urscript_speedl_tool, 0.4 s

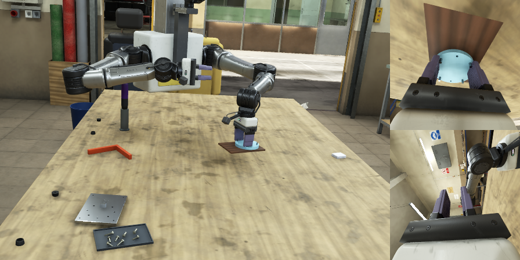R 69 276 1576, 100 0 0, 0 100 0, 26. L 227 536 1563, -1 100 -1, -40 0 91, 61. Base. Camera 633, 2 31 95, 100 -6 0

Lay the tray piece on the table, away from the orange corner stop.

speedl(in_tool([0.047, 0.009, -0.083, 0.18, -0.20, -0.26]), a=5) # right
rq_move(170) # right
speedl(in_tool([0.065, 0.020, 0.001, 0.00, 0.00, 0.53]), a=5) # left
rq_move(116) # left
set_base([0.000, 0.000, 0.000])
